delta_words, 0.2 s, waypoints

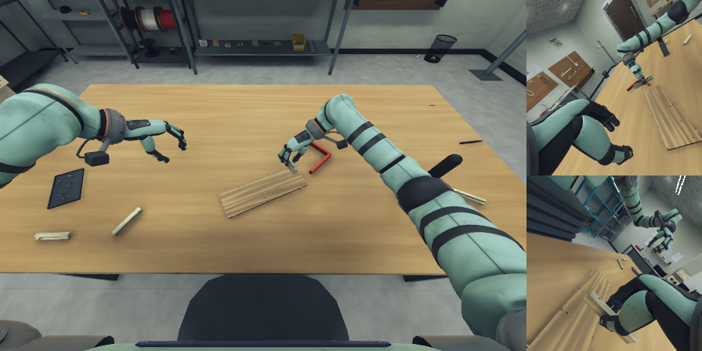R 84 470 370, -18 98 -8, -93 -20 -31, 10, tips 12 25 104, 17 47 106, 3 49 105. L -220 340 299, 18 98 2, -68 14 -72, 36, tips 13 -15 105, 17 -63 105, 3 -63 105. Base. Head 0 48. Camera 587, 0 83 56, 100 0 0

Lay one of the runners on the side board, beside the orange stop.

R right 26 down 17 away 7 tipaway 3 ccw 3 tipright 6 close 10t501512497i499492498m500497499 L left 17 up 4 near 12 tipnear 1 ccw 5 tipleft 6 open 1t500500500i500500500m500500500
